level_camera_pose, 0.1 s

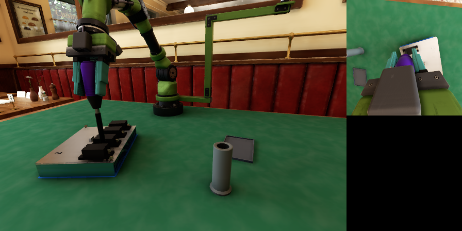R -194 60 392, -6 93 -37, -99 -1 13, 41. Camera 283, -1 31 95, 100 4 0
R452515348494593463401499513041

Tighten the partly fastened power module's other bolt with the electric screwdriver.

R455517348494593463401499513001
